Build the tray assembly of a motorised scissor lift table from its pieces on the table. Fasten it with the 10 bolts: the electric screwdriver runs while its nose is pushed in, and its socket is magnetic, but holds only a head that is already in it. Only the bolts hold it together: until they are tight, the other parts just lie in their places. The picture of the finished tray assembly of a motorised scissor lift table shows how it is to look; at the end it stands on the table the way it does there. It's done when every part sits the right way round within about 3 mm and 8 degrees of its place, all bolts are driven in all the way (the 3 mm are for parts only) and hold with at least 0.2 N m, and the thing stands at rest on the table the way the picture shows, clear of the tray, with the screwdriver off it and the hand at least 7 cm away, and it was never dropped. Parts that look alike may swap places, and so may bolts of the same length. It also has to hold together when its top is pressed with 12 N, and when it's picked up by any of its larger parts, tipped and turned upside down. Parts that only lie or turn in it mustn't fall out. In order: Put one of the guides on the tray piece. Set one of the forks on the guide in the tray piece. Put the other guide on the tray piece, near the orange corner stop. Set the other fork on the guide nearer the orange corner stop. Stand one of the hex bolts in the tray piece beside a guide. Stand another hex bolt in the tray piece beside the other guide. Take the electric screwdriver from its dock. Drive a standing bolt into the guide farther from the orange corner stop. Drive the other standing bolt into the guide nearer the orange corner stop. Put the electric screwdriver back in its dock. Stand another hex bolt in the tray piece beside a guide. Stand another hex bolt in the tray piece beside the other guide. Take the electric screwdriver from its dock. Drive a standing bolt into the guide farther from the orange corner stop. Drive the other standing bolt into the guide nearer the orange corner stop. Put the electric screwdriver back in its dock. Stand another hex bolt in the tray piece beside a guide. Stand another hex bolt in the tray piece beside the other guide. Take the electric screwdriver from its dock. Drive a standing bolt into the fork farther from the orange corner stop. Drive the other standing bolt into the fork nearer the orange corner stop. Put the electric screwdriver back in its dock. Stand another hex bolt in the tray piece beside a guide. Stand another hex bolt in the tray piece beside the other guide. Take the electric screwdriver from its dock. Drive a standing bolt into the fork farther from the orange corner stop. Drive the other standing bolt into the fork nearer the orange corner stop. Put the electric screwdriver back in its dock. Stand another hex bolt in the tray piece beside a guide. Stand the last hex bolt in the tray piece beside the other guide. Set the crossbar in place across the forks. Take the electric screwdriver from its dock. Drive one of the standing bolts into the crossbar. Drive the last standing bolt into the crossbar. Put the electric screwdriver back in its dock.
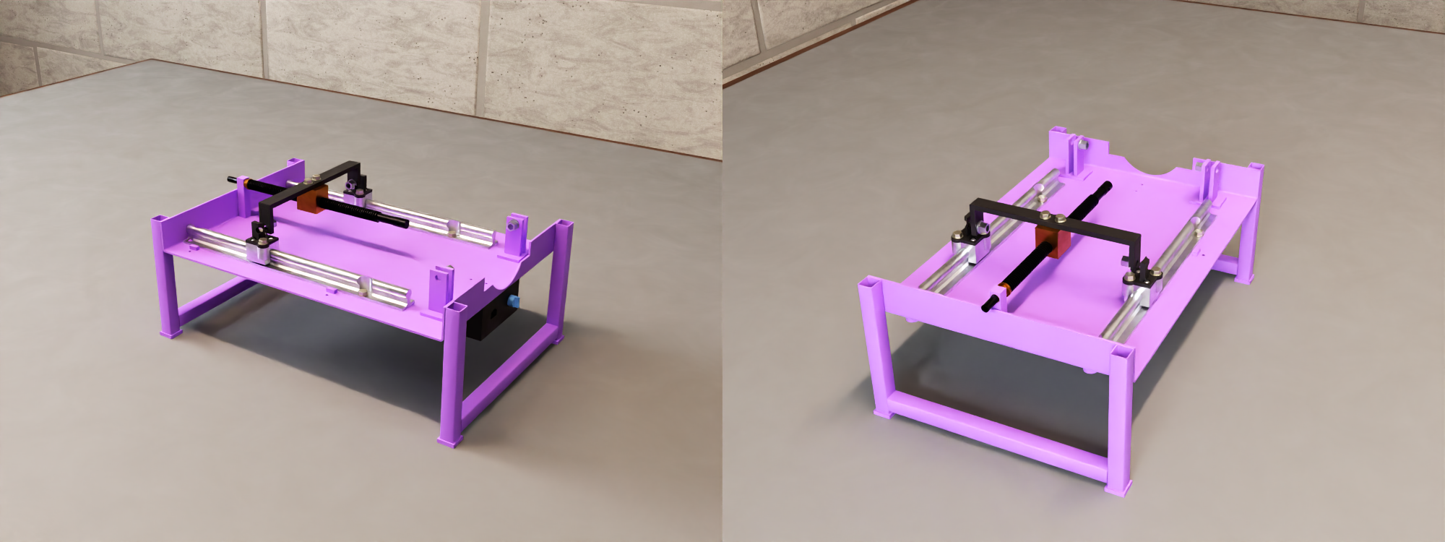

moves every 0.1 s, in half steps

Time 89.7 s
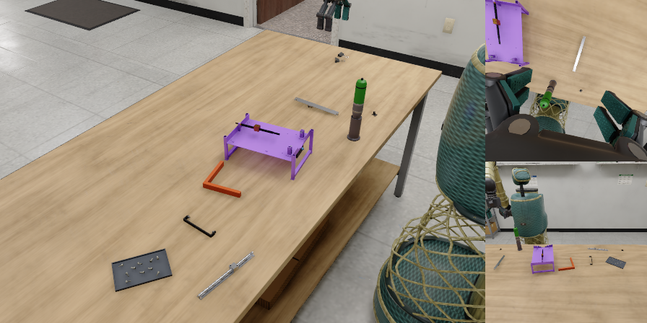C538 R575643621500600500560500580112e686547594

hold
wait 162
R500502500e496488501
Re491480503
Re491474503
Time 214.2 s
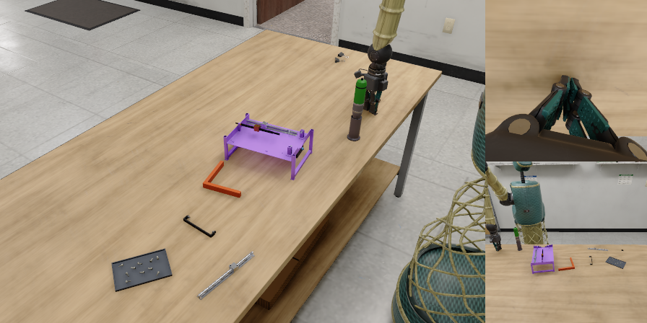C538 R623732633500600500579500561002e640556621

R500470497
R501460499
R500452500
R499448499500498500500
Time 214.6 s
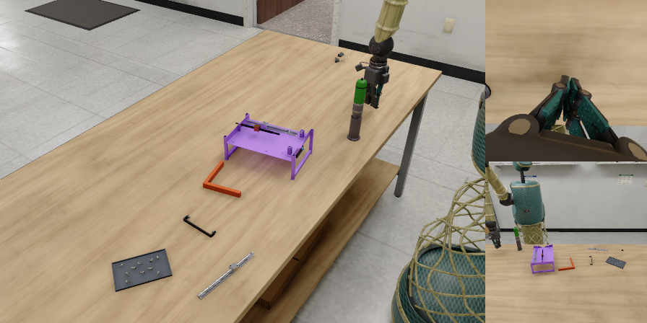C538 R623724633499600500579500561002e645549616

R496446499500494500500
R492446497500488500500
R487450496499478499500
R485452495499470499500
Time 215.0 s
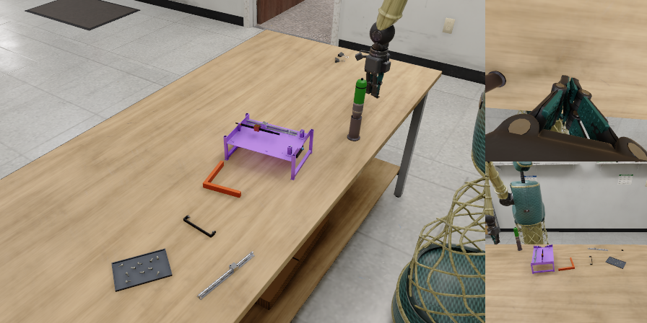C538 R621712632499600500573500569002e652540610

R482456493500460500500
R479462490500452500500
R476468487500444500500
R473472487500438500500
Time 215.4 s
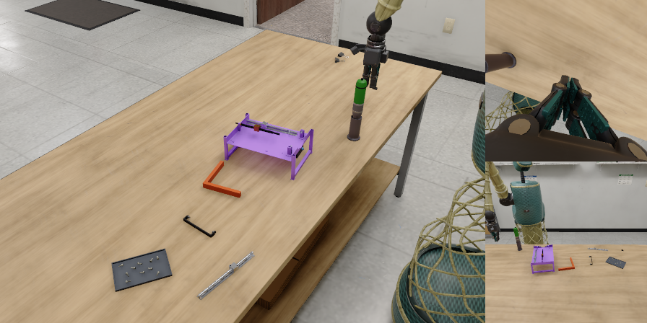C538 R617703630500600500543500590002e658535608

R471472487500434500500
R468472487500434500500
R468472487500434500500
R468472487500434500500
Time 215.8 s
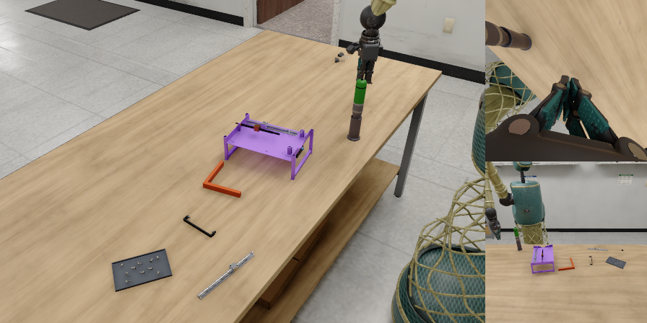C538 R610697628500600500493500600002e664533611

R468474489499434501500
R469474491499434501500
R468472489500434500500
R466472485500434500500
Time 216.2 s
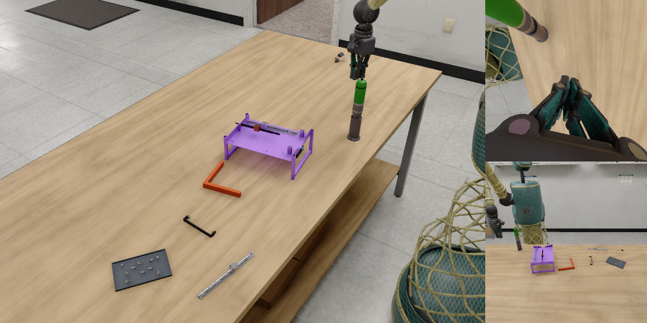C538 R603691625500600500445500583002e669534619

R468474484500434500500
R469478485500434500500
R469480485499434501500
R466482482499432501500
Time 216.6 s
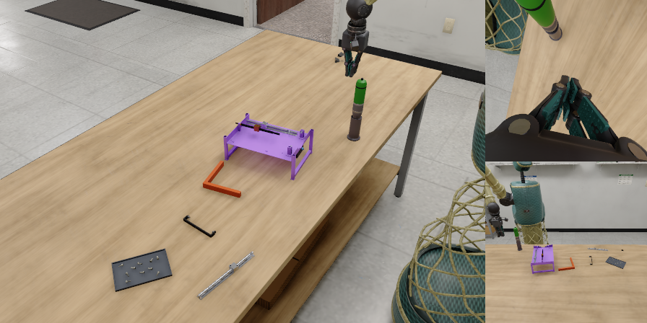C538 R596686622500600500411500545002e673537629

R466484480500432500500
R465488478500434500500
R464492477499434501500
R465494478499434501500
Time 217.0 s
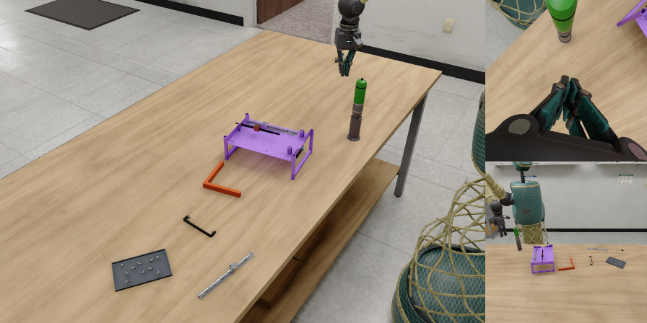C538 R588683618500600500400500494002e672543638

R465494478500434500500
R464496474500434500500
R460496472500434500500
R460496472500438500500
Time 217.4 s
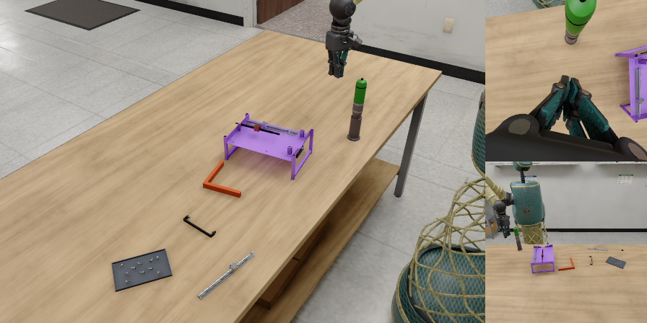C538 R579682612501600500416501446002e668550645

R455496471499444501500
R450496468499450501500
R443496464500458500500
R437496461500470500500
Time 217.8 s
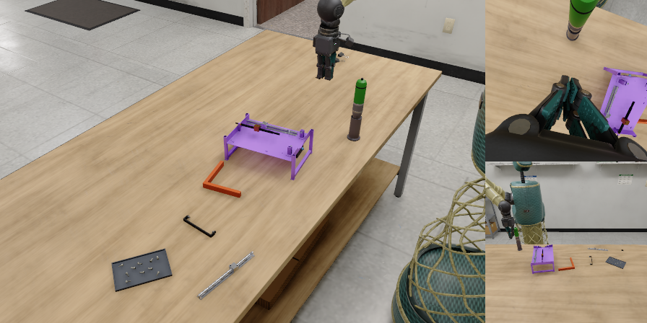C538 R568681606501600500443501418002e659557646

R432500458499478501500
R429506458500486503500
R423512460
R417516460500498500500e433538465
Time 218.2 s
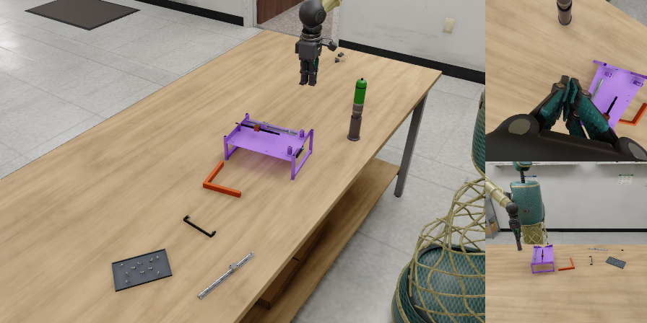C538 R552682597501600500453500412002e646563639

R419526462
R423540463500500503500
R429548463
R434554461
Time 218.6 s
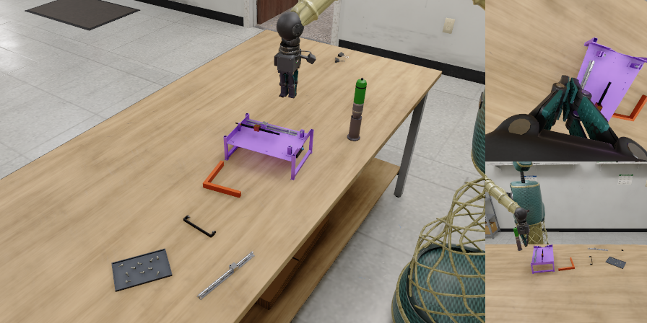C538 R535690589501600500454501411002e630574631

R443558464
R454558469
R466550480
R475544488
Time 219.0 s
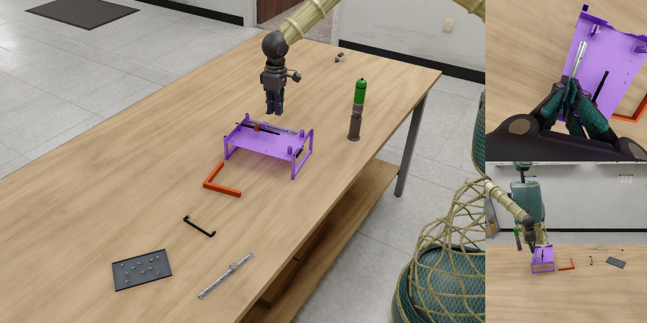C538 R524702582501600500454500411002e619585623

R486536494
R494528497
R499520499
R499512499
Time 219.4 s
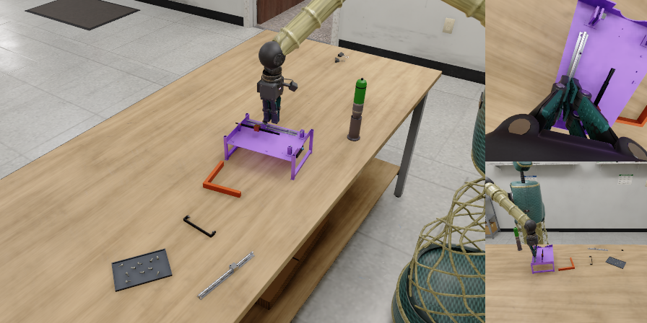C538 R522709581500600500453500412002e616589621

R499506499
hold
hold
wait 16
R501500499
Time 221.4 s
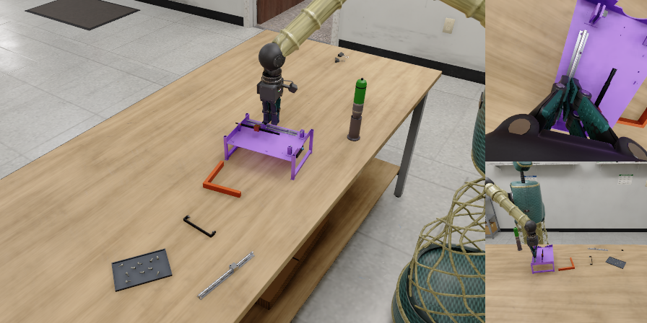C538 R521710581500600500453500412002e616590621

R501504499
R500506500e500508506
hold
R500506500
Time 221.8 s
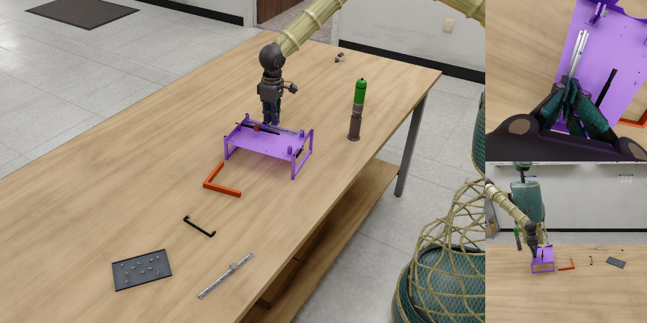C538 R521710581500600500453500412002e616590622

R500500500
hold
hold
hold
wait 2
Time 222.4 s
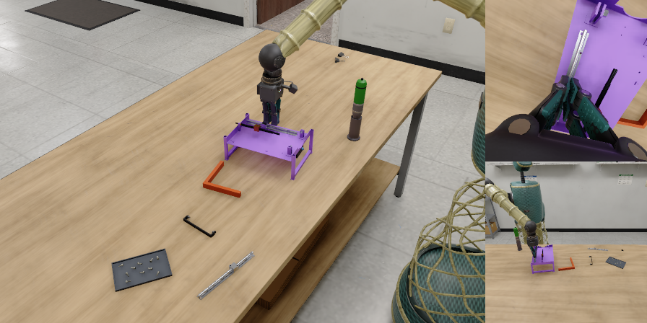C538 R521711581500600500453500412002e616590622

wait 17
R500502500
R501504501
R501506501
R503508500
R501498499
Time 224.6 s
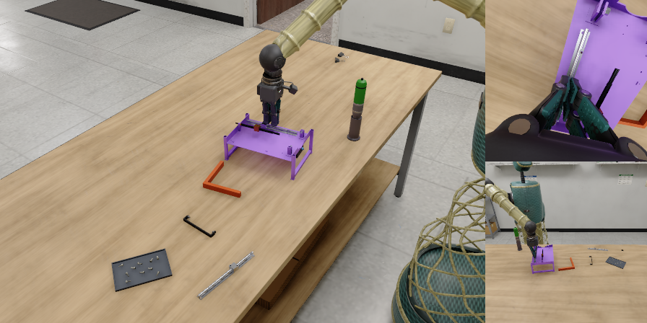C538 R521711581499600500453500412002e616590622

hold
R501498499
hold
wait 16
R501500499500500500518
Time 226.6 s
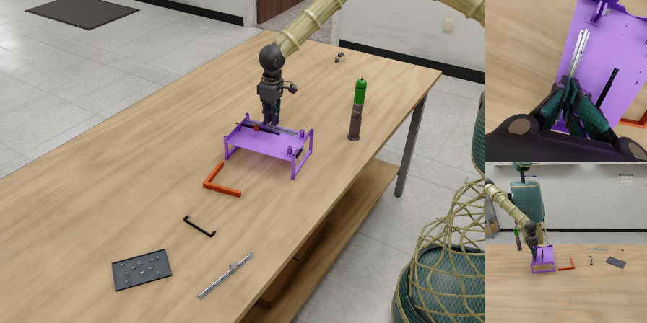C538 R521711581500600500453500412002e616590622

hold
hold
hold
hold
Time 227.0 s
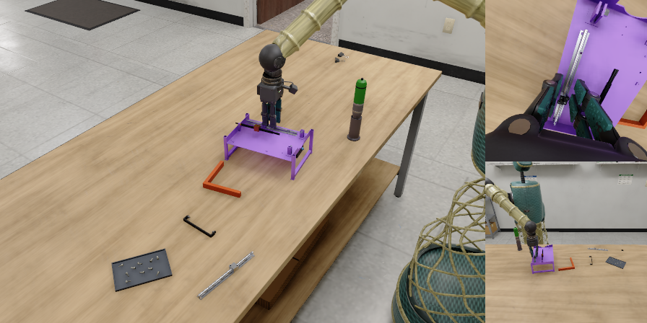C538 R521711581500600500453500412024e616590622

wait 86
R500498500
R500496500
R499492499
R499484499
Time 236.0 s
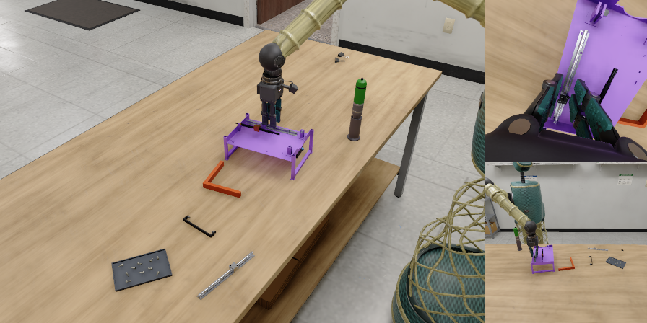C538 R521710581500600500453500412024e616590622

R501476499
R501468499
R500464497500504500505
R502462487499510499500
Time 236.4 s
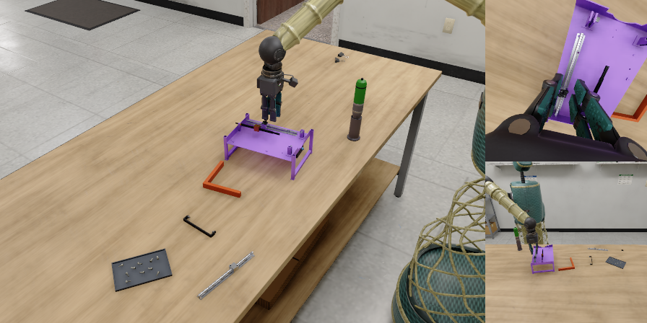C538 R521703580500600500452500412024e618586622

R503460477499516499500
R504460463500524500500
R502464451500530500504
R501466438500540500500
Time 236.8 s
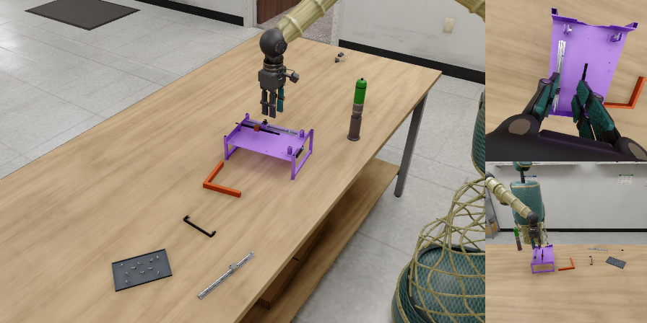C538 R522696574500600500440500420033e619580616

R500472428501548499505
R502478418500552500500
R505482410500556500503
R507486418500552500500e496480432
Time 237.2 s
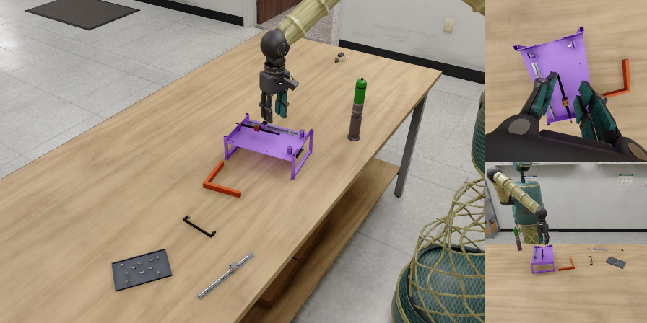C538 R522690555500600500412500453040e617573599

R507490429500544500503
R504494443499536499500
R501496455499528499500
R501498469500520500500
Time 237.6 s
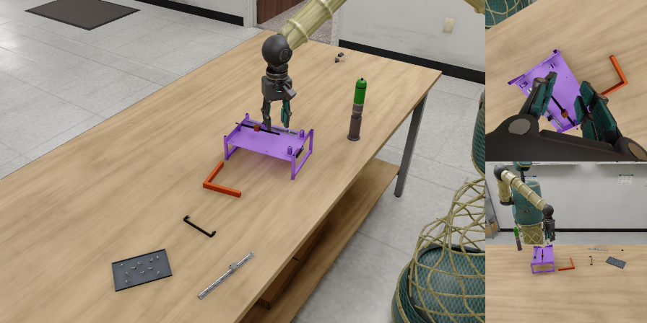C538 R523688542500600500402500480043e616570587

R502498482499512501500
R502498490
R500500497500502500500
hold
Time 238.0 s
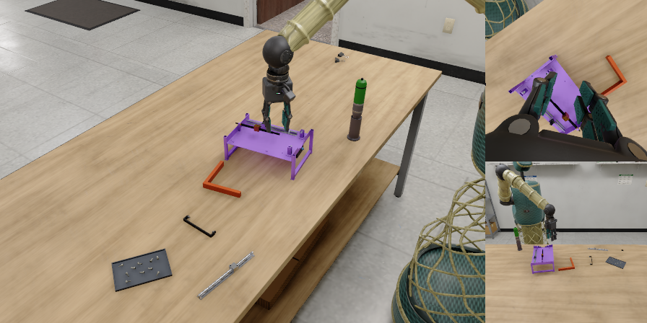C538 R523688539500600500401500486043e616570585

hold
hold
hold
hold
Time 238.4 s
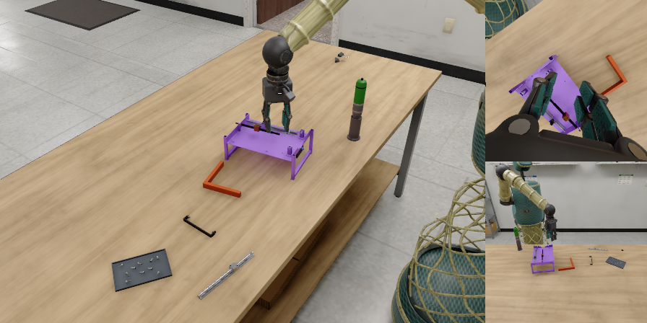C538 R523688539500600500401500486043e616570585

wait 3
R501500501
R501500504 B500500501
hold
B500500502
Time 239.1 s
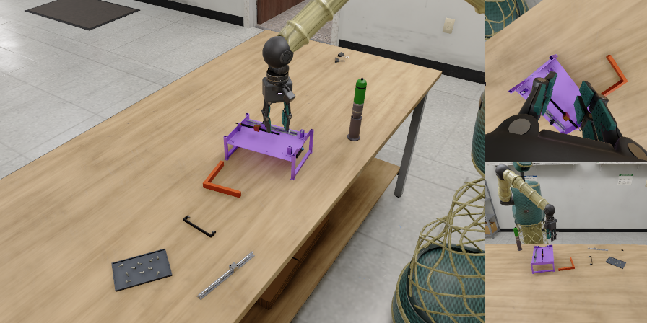C538 R523688539500600500401500486043e616570585

R500500503 B500500503
R501500504 B500500504
R503500506500502500500 B500500505
R503498509 B500500506
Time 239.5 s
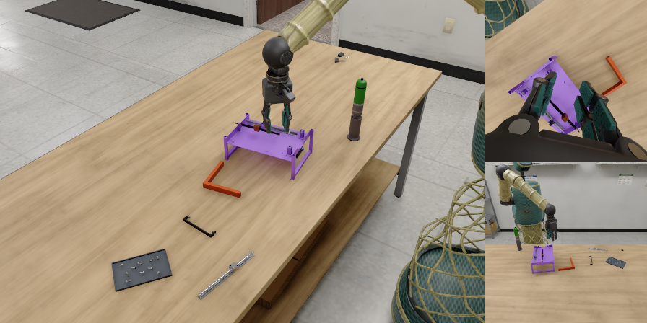C538 R523688538500600500401500485043e616569584

R500498511500502500500 B500500506
R500500514 B500500506
R502500517500502500500 B500500507
R504500518 B500500508
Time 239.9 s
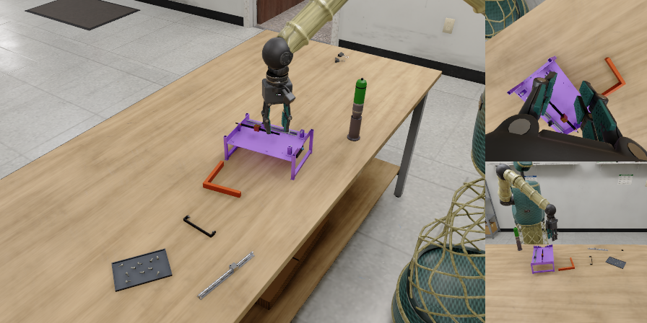C538 R523688537500600500401500485043e615569584

R502498520500504500500 B500500509
R502500520 B500500509
R502500523500504500500 B500500510
R504500527500504500500 B500500511
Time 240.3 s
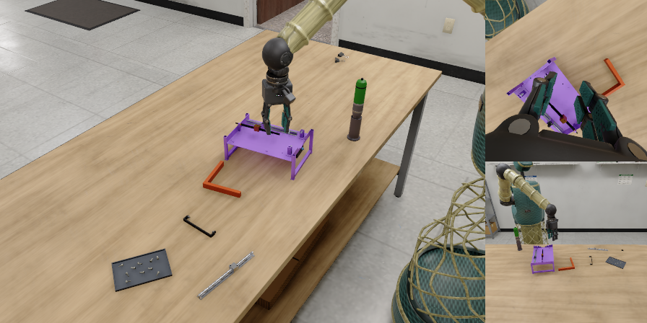C538 R522688536500600499401500484043e614568584

R504500527500504500500 B500500511
R504498527500504500500 B500500511
R504498530500504500500 B500500512
R504498533500504500500 B500500513
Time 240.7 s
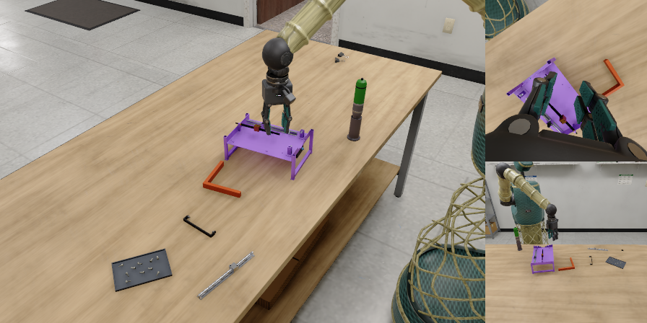C538 R522688536500600499401500484043e613567584

R504500530500504500500 B500500514
R504500533500506500500 B500500515
R505500537501506499500 B500500515
R505498540501506499500 B500500515
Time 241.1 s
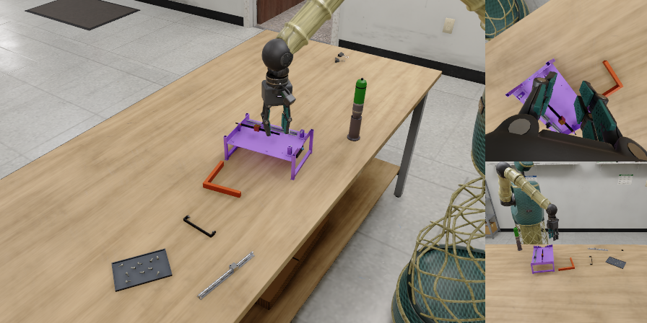C538 R522688535500600499401500484043e611565584

R505500540500506500500 B500500516
R505500543500506500500 B500500517
R505500543500506500500 B500500517
R505500543500506500500 B500500517
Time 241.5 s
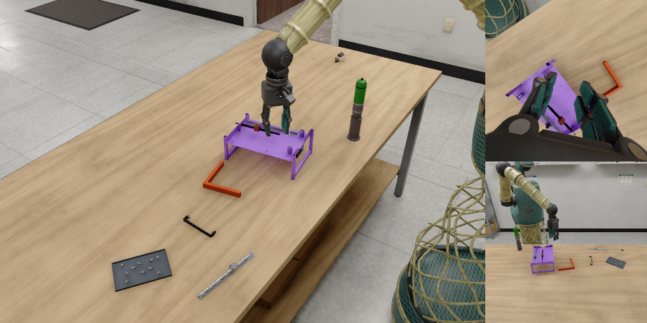C538 R522688534500600499401500483043e609564584

R506500547500506500500 B500500518
R505498548500508500500 B500500519
R505498548500508500500 B500500519
R506500550500508500500 B500500519
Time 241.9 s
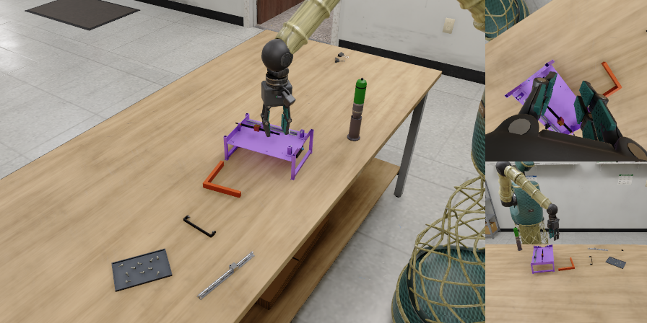C538 R522688533500600499401500483043e608562584

R507500551501508499500 B500500520
R506498552501508499500 B500500520
R506500552500508500500 B500500521
R506500552500508500500 B500500521
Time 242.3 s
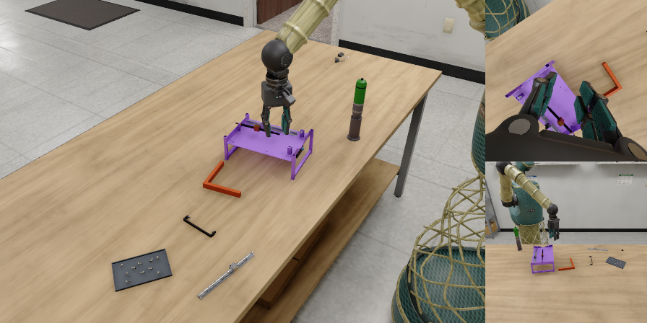C538 R522688533500600499401500483043e606560583

R506498555501508501500 B500500522
R506498558501508501500 B500500522
R506500558500508500500 B500500522
R506500558500508500500 B500500522
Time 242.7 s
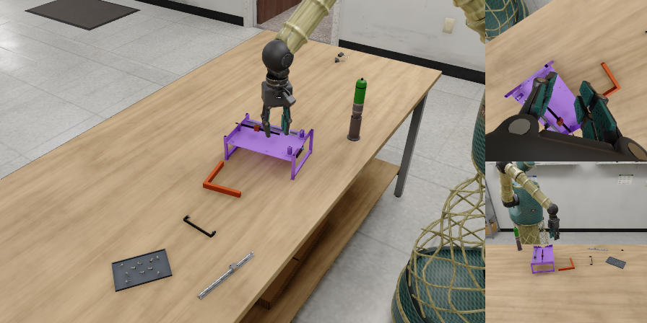C538 R522688532499600499402499482043e604557583

R507500562501508499500 B500500523
R507498560501508499500 B500500523
R507500560500510500500 B500500524
R507500562500510500500 B500500524
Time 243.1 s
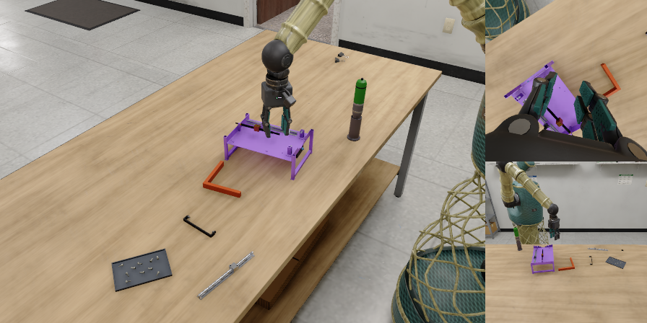C538 R522688532500600499402500482043e602555583

R506500564500510500500 B500500524
R507498565501510499500e513494543 B500500524
R509498564501508499500 B500500524
R507500565500508500500 B500500524
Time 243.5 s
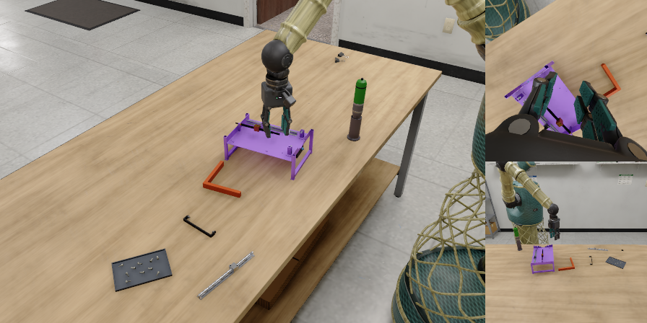C538 R522688532500600499402500482043e599554583

R507500565500510500500 B500500524
R507498565500510500500 B500500525
R507498562500510500500 B500500525
R507500565503510500500 B500500525
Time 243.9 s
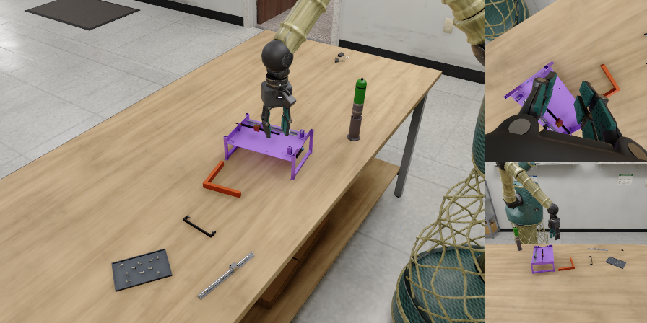C538 R522688532500600499402500482043e598552583

R506500567503510500500 B500500525
R509500567500510500500 B500500525
R509500567500510500500 B500500524
R506498569500510500500 B500500525
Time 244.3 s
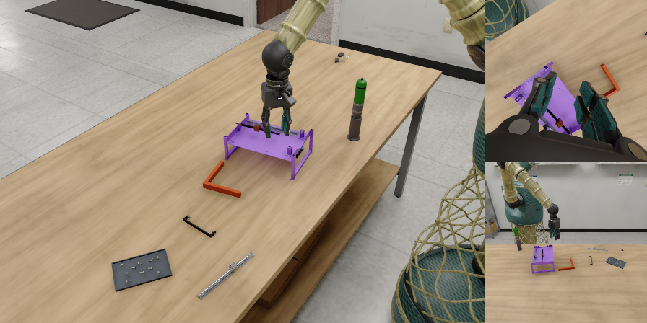C538 R522688532500600499402499482043e596550583

R507500568501510499500 B500500525
R507500565501510499500 B500500525
R507498565500510500500 B500500525
R509498567500510500500 B500500525
